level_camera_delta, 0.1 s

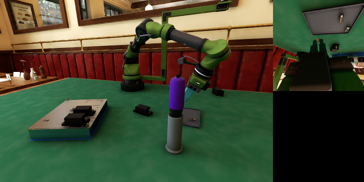R 195 214 536, -33 88 35, -44 18 -88, 11. Camera 283, -1 31 95, 100 4 0

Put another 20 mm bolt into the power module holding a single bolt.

R457489506491507479489
